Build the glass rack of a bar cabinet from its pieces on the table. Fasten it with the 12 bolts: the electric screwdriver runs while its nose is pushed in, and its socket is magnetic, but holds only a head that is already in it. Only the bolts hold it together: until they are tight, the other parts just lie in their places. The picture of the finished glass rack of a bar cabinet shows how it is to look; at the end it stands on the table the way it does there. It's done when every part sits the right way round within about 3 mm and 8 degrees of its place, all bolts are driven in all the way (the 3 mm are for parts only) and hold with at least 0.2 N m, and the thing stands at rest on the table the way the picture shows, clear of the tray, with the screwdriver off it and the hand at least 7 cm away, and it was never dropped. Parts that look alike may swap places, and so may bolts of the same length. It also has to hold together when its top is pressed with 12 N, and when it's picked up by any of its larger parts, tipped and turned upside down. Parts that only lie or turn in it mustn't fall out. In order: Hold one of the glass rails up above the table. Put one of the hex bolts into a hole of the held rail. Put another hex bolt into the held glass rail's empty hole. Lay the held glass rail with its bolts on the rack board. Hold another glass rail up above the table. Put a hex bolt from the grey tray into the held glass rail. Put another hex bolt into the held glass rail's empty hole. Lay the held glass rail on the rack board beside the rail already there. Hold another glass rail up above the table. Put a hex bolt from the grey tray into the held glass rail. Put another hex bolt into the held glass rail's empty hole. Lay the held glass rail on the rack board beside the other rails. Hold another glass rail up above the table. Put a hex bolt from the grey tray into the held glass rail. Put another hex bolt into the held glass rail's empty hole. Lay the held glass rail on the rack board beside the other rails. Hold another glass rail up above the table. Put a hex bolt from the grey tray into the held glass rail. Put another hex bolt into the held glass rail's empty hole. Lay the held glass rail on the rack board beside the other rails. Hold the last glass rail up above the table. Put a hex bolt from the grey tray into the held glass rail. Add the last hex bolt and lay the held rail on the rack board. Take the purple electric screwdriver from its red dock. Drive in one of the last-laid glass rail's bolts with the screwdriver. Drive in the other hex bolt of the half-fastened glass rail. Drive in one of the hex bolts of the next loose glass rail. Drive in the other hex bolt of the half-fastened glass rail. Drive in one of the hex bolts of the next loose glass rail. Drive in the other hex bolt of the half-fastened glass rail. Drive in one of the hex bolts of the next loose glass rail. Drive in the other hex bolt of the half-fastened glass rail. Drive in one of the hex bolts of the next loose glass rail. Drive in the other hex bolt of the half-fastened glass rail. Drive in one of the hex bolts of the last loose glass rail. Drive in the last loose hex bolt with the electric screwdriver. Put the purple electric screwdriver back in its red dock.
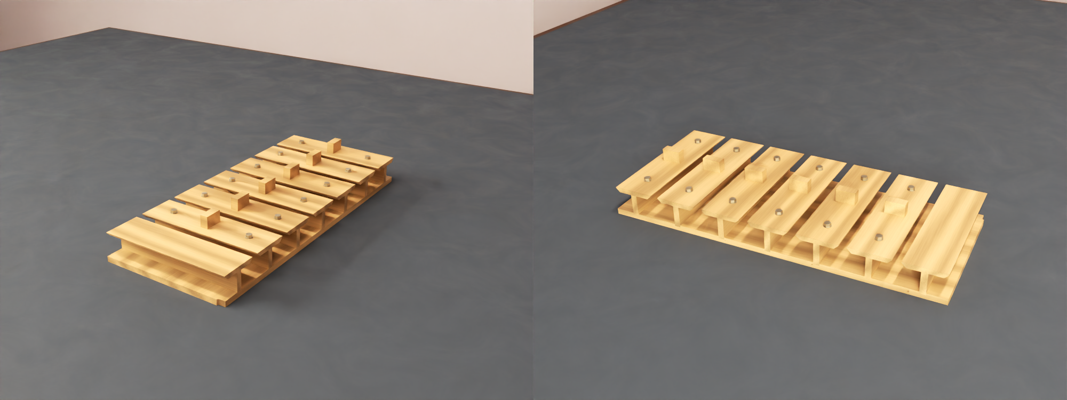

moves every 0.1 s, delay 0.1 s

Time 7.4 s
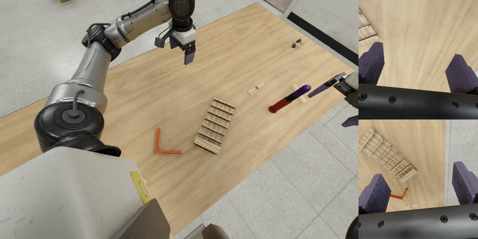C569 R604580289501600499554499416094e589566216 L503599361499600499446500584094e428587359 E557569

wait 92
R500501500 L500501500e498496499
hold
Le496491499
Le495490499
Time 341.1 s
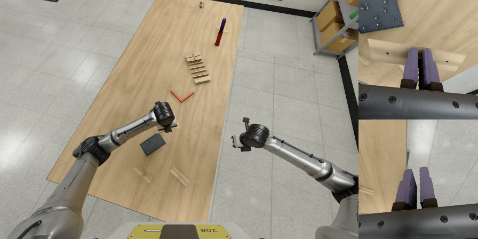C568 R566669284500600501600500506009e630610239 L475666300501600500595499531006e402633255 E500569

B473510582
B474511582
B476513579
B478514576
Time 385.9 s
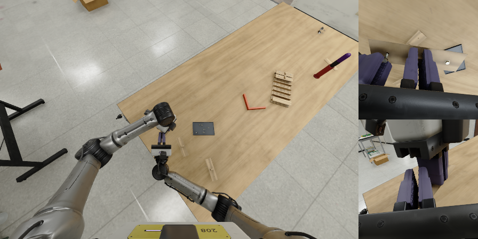C569 R475656292503484599600502497006e544658206 L481664301500600500559500581006e409633264 E500569

R500502500
R500502500
R500502500
hold
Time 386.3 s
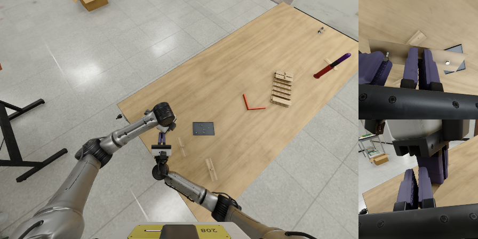C569 R475656292503484599600502497006e544658206 L481664301500600500559500581006e409633264 E500569

hold
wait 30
R500501500
R500501500500500500505
hold
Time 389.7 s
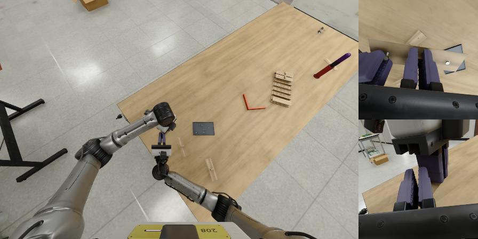C569 R475657292503484599600502497006e544658206 L481664301500600500559500581006e409633264 E500569

hold
hold
hold
hold
hold
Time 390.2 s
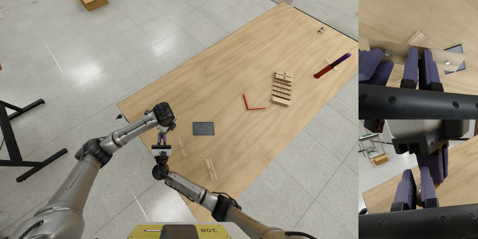C569 R475657292503484599600502497011e544658206 L481664301500600500559500581006e409633264 E500569

R500500496
R500500492
R500500486
R502499482499499501500
R507500479496497502500
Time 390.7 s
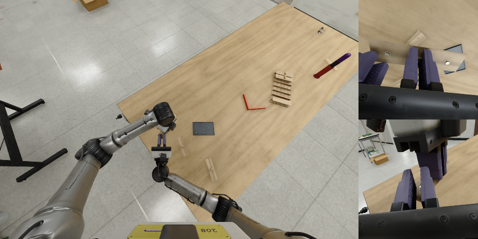C569 R474657289503484599600502497011e544658204 L481663301500600500559500581006e409633264 E500569

R514501480493496504503
R524504484488493507500
R533506490483490509500
R541506496479487510500e553495484
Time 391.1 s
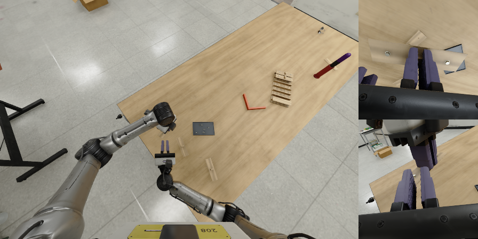C569 R482658281495498600599511505011e557658193 L481663301500600500559500581006e409633264 E500569

R546505501477486511496
R548505503477486511500e568487507
R549506503476487510500
R549506502476489508506e574474529
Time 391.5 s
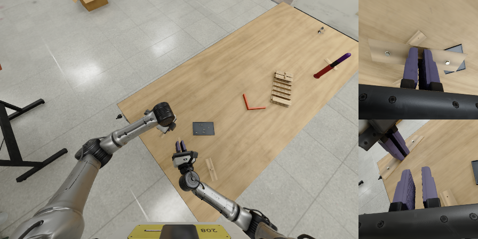C569 R501660280474527593594530518013e585652194 L481663301500600500559500581006e409633264 E500569

R548505501475491505500
R548505500475492502500
R549506499475494499500
R550507498474496495500e553450533
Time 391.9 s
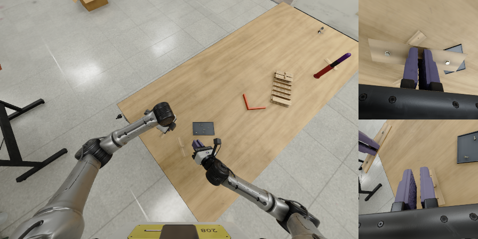C569 R521662280460555573589543517010e613636206 L481663301500600500559499581006e409633264 E500569

R550507499474497491500
R550507500474497488500
R550508499473498485500
R552507499473499482500
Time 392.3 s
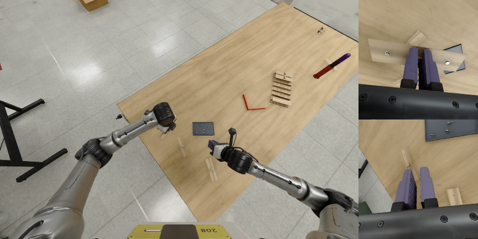C569 R542665279466582546593535507010e629617218 L481664301500600500559499581006e409633264 E500569

R554504499474500480500
R550503499477500481500
R542503499480500483500
R531504499485500486500
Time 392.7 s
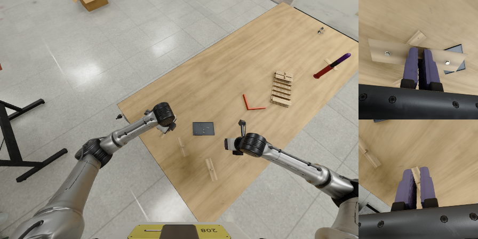C569 R564666278489598514599511499010e634608224 L481664301500600500559499580006e409633264 E500569

R520503500490500490500
R510503500494500495500
hold
R501501500
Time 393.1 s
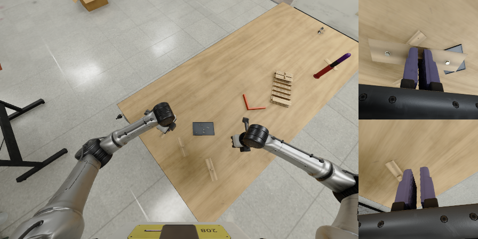C569 R571667278500600500600500499010e633607226 L481664301500600500559500581006e409633264 E500569

hold
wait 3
B502497497
B505493492
B510488486
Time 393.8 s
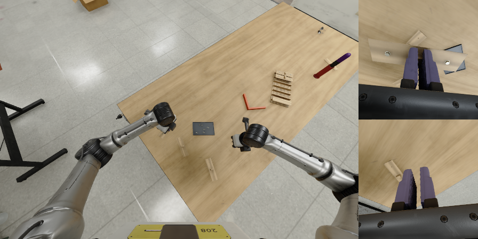C569 R572667278500600500600500498010e635607226 L482664301500600500560500580006e411633265 E500569

B515482480
B519477474
B523473469
B528469464
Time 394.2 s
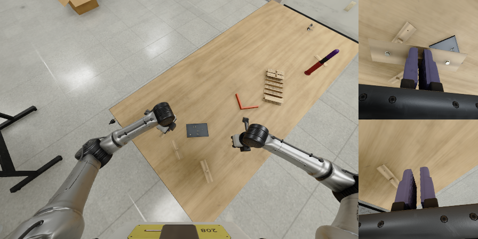C568 R583670283500600500600500496010e646610229 L493666308500600500561500579006e423636274 E500569

B533465460
B538462455
B542460451
B547458448
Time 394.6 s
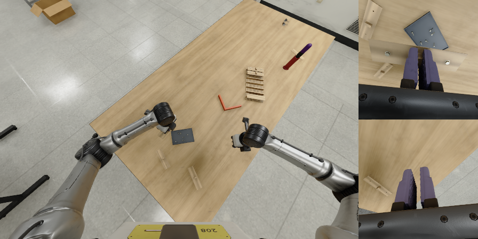C569 R582668284500600500600500497010e646608231 L492665308500600500561500580006e424634276 E500569

B552458446
B556458443
B559459441
R501500500500500499500 B562460440
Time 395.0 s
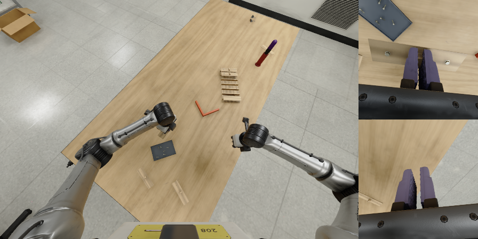C568 R583668286500600500600500496010e647608233 L494665311500600500561500579006e425634280 E500569

B564463440
B566466441
B567470441
B566473443
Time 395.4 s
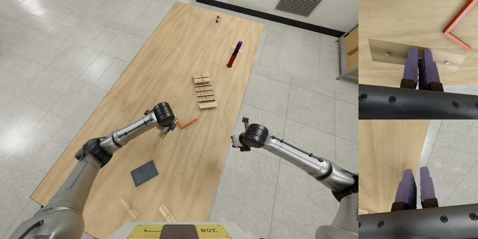C568 R581671286501600501600499497010e644612234 L492668311500600500561500579006e423637281 E500569

B564477445
B561481447
R499501499 B558484450
B554487454
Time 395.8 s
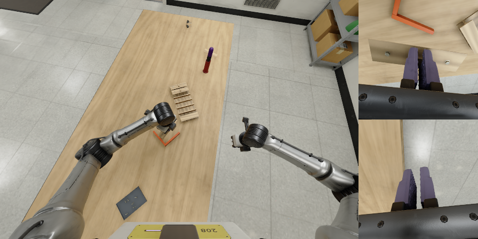C568 R579669286501600501600499496010e642609233 L490665311500600500561500579006e420634280 E500569

B549491458
B544494462
B538495467
B532496472
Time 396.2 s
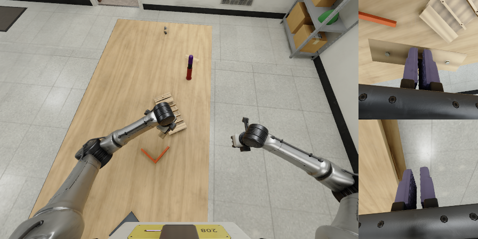C568 R575666283501600501600499498010e638606231 L486662307500600500560500580006e415631273 E500569

B525498478
B518499483
B512500489
hold
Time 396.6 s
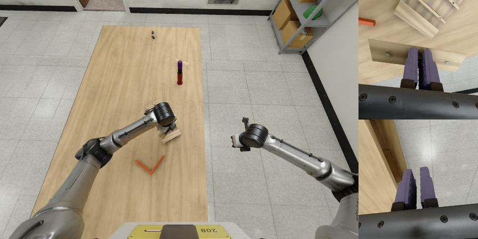C568 R578669284501600501600499500010e641609233 L488665306500600500558500581006e417634268 E500569

hold
hold
hold
hold
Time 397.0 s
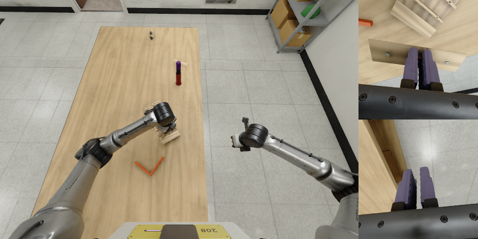C568 R579668282501600500600499500010e642608232 L489665304500600500558500582006e418634265 E500569

hold
hold
hold
hold
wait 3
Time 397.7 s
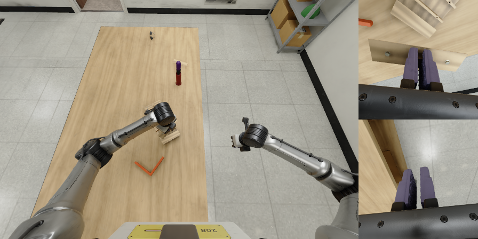C568 R579668283501600500600499500010e642608232 L489664304500600500558500582006e418634265 E500569

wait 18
Le496494505
Le490483514
Le486474520
Le487470522
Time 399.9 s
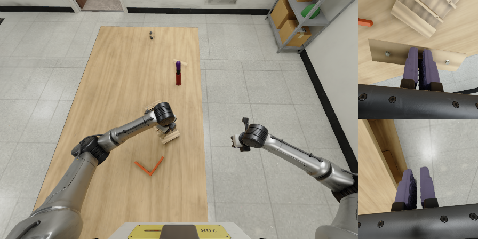C568 R579668283501600501600499500010e642608232 L489665304500600501558499582006e415627270 E500569

Le489469522
Le491468521
Le493467521
Le495467520
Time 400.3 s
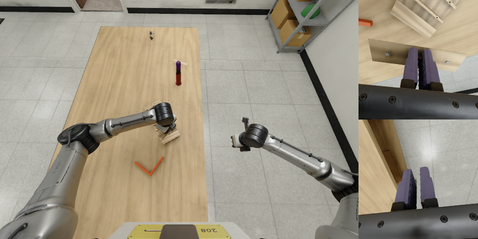C568 R579668283501600501600499500010e642608232 L489665304500600500557499582006e411614279 E500569

Le498467519
Le500469517
hold
hold
